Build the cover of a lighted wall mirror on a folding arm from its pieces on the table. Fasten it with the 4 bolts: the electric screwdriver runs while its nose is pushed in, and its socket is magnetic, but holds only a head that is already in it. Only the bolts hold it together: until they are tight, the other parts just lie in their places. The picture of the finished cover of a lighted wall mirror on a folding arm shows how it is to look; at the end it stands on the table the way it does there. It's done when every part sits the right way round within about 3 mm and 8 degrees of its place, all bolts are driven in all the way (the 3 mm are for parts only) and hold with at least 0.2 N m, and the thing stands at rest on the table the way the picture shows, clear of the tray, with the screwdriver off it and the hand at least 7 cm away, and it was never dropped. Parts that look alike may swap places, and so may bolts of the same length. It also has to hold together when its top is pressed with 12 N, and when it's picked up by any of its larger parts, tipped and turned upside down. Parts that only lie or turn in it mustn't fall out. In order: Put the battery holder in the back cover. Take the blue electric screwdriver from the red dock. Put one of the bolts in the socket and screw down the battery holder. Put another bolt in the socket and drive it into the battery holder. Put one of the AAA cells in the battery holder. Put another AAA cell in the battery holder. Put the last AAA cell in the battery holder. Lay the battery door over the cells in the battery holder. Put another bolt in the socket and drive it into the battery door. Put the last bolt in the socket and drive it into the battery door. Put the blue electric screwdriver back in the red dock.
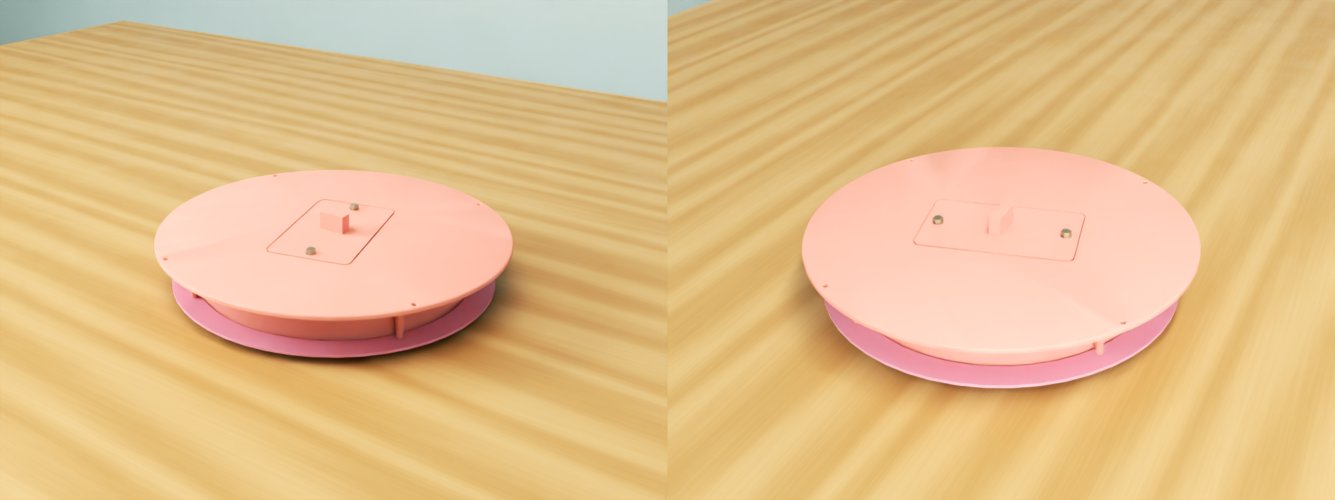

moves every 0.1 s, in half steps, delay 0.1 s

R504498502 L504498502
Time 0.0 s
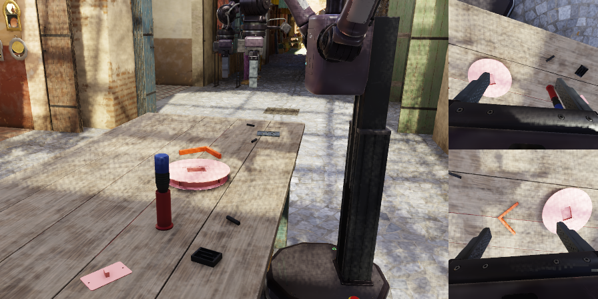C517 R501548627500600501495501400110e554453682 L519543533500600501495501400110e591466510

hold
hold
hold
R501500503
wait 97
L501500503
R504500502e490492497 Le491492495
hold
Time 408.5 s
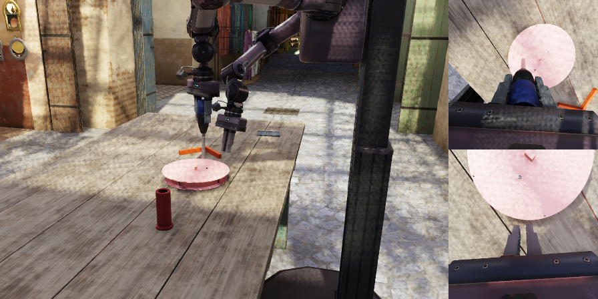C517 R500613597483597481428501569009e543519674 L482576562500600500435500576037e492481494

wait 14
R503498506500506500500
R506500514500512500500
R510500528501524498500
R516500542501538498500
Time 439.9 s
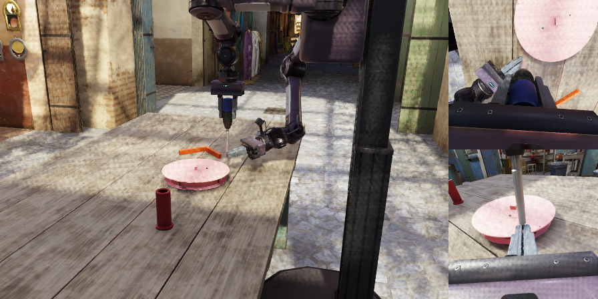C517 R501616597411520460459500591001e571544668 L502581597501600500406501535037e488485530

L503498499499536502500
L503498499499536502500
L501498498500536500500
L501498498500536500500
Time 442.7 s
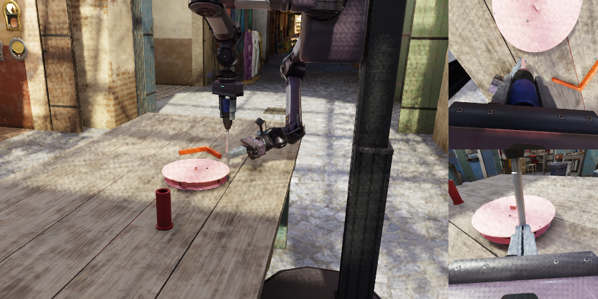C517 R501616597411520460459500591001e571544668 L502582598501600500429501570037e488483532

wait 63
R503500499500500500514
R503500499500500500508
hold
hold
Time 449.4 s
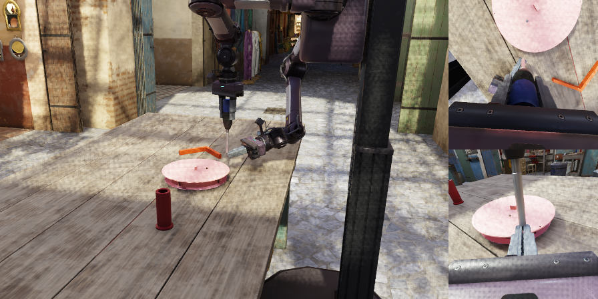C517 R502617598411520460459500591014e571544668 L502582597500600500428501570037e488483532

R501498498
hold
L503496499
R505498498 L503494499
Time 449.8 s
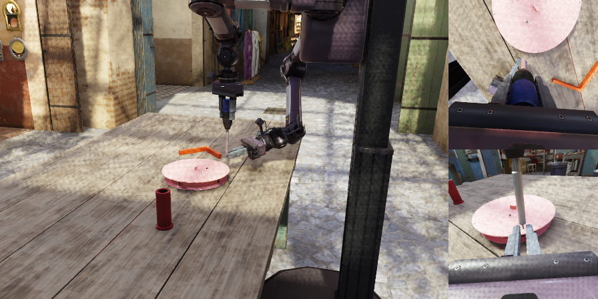C517 R502617598411520460459500591008e571544668 L502582597500600499429500570037e488483532

R509496500 L501492498
R506496501501498498500 L493490492
R499498497504494493500 L483492484
R485500490507490488500 L468494476501502498500
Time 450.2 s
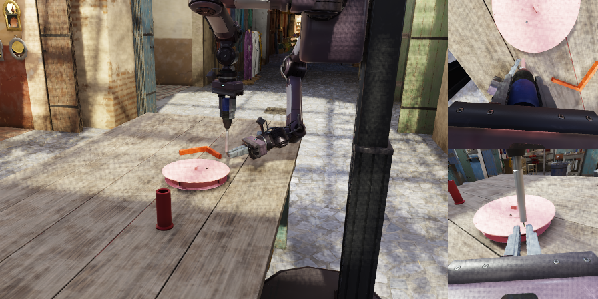C517 R502616598411522459458500591008e571543670 L500581597500600500429500570037e488482530

R470500479510486481500 L453496468500504500500
R455500474515482476500 L438498460500504500500
R444502470518478471500 L428502452500506500500
R439502470521476470500 L424506448500506500500
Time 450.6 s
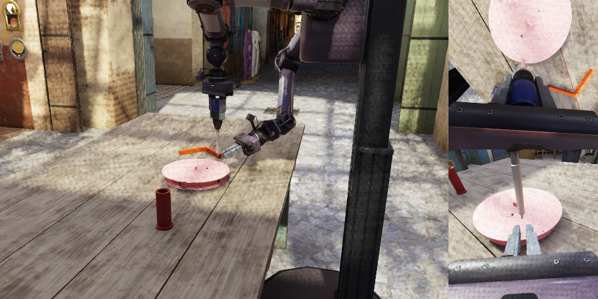C517 R494617593421538452448500585008e561534676 L488581590501600500431501572037e487481522

R438500471522476471500 L425508449501504503500
R443500472521476473500 L428508452501504503500
R448502474522478476500 L435510456499504502500e501496485
R459506483519482481500e440468468 L450510466500504500500
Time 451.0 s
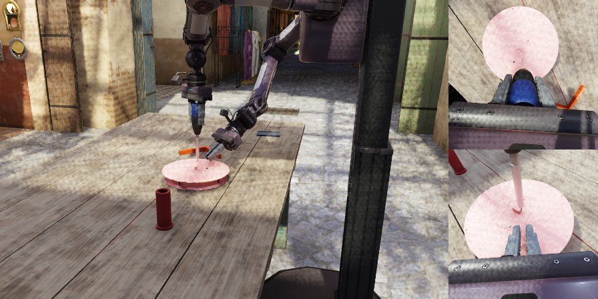C517 R480617587441561447434500575008e546524674 L471584580500600500433500575037e487481515

R470508488515488485500 L465510477
R482508495509494491500 L480508487499502502500
R495506497503496495500 L495506493
R502504501501498498500 L503502499
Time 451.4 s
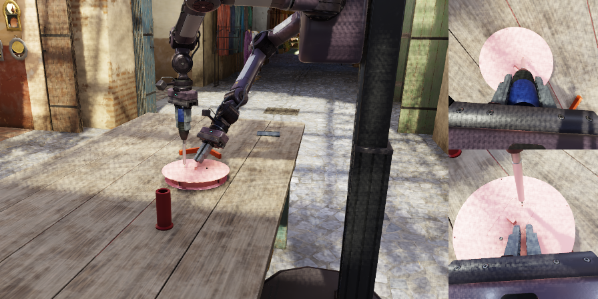C517 R474620585451571449428500569008e540521670 L464587575500600499435500576037e487481514

hold
hold
hold
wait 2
L503496499
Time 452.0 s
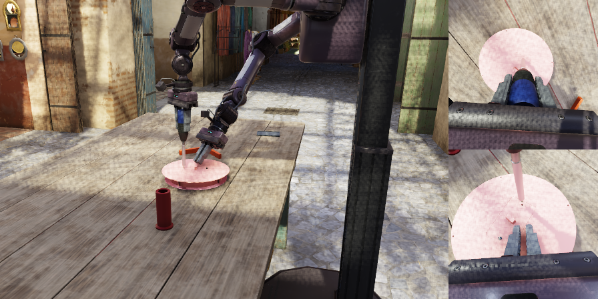C517 R474620585452571449428500569008e540521669 L464587575500600499435500576037e487481514

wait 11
L504500500
L505504503
L504504502
L502502501
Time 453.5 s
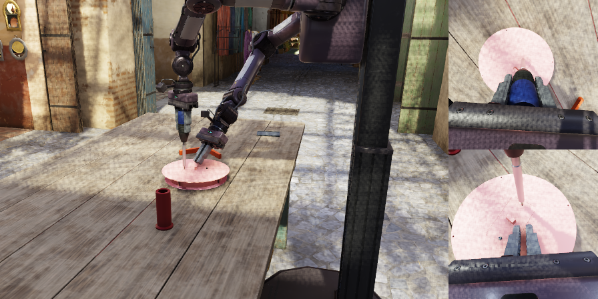C517 R474620585452571449428500569008e540521669 L464588575500600499435501576037e487482515

L503500499
L504500500
hold
L503498499
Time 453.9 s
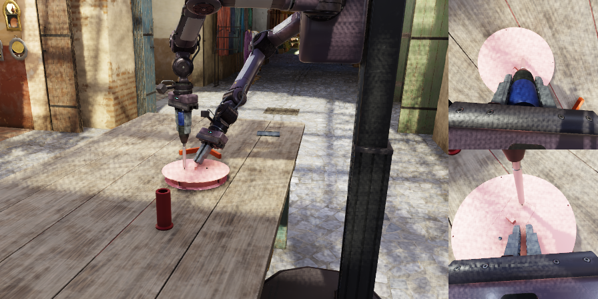C517 R474620585452571449428500569008e540521669 L465589575500600499435500576037e487483515

L503498499
hold
L503498499
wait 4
L503498499
L503502499
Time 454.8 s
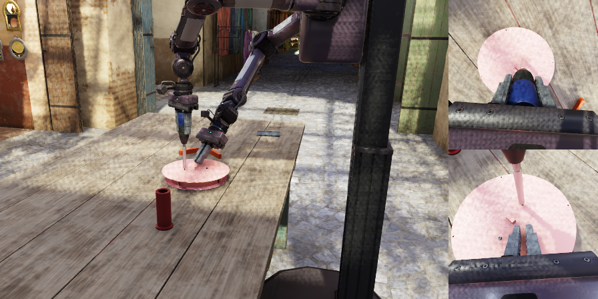C517 R474620585452571449428500569008e540521669 L465590575500600499435500576037e487483515

L503506499
L503508499
L503510499
L503510499
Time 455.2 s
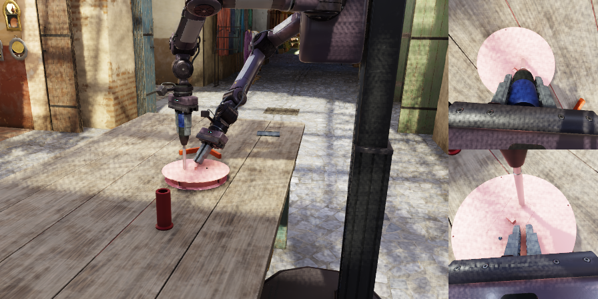C517 R474620585452571449428500569008e540521669 L465591575500600499435501576037e487484516

hold
L503506499
L503508499
hold
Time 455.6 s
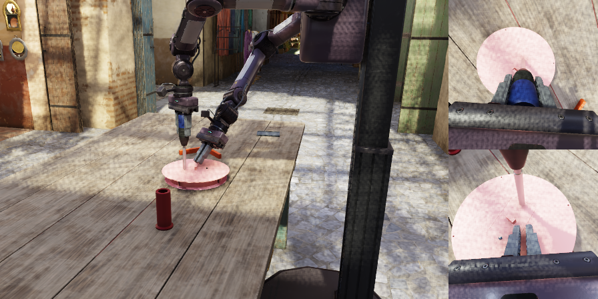C517 R474620585452571449428500569008e540521669 L465591576500600499435501576037e487484516

hold
L503508499
hold
hold
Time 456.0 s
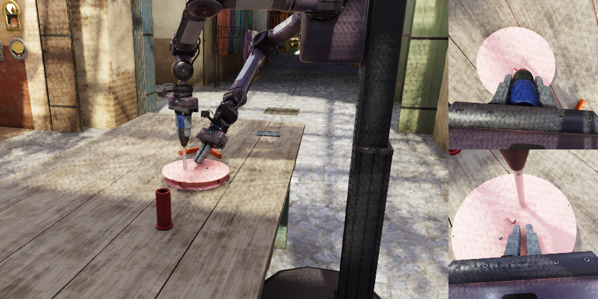C517 R474620585452571449428500569008e540521669 L465592576500600499435501576037e487484516

hold
hold
hold
L503508499
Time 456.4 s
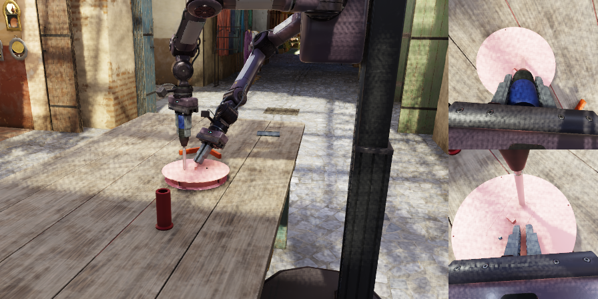C517 R474620585452571449428500569008e540521669 L464592576500600499435501576037e487484516

hold
hold
hold
hold
